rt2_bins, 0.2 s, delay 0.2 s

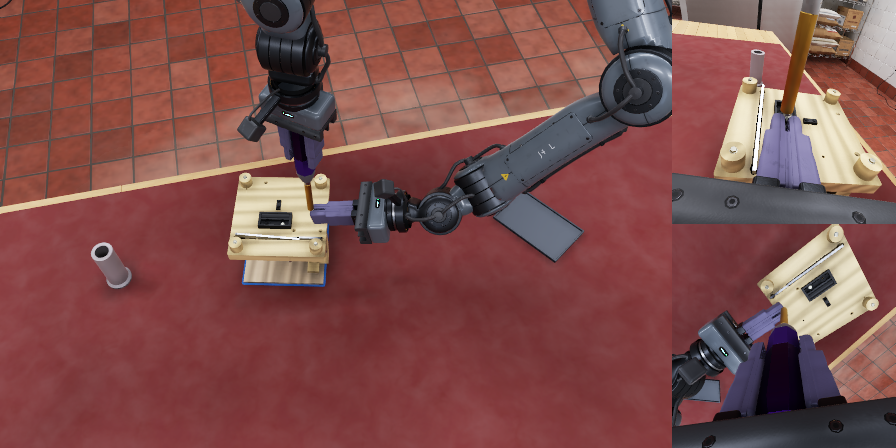R 366 57 335, 0 0 -100, -1 -100 0, 29. L 360 69 171, 33 -92 -21, -94 -34 0, 2. Base. Camera 874 406 1078, -47 -28 -84, -46 89 -4

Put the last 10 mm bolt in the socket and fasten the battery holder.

0 128 128 127 128 128 128 203 128 128 128 127 127 128 254 128 128 128
